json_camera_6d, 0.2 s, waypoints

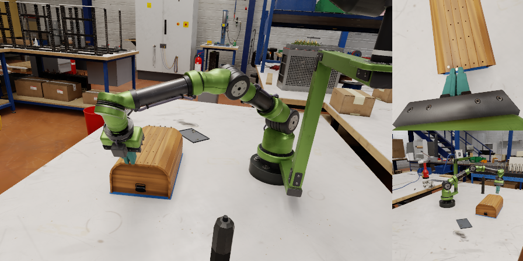R -186 78 733, -1 60 80, 100 8 -4, 6. Camera 493, 7 -93 -37
{"arm": {"position": [-0.186, 0.078, 0.733], "rotation": [0.092, -0.796, 0.599, 0.996, 0.082, -0.045], "gripper": 0.006}}

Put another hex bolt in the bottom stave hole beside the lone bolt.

{"arm": {"position": [-0.186, 0.078, 0.737], "rotation": [0.092, -0.796, 0.599, 0.996, 0.082, -0.044], "gripper": 0.000}}
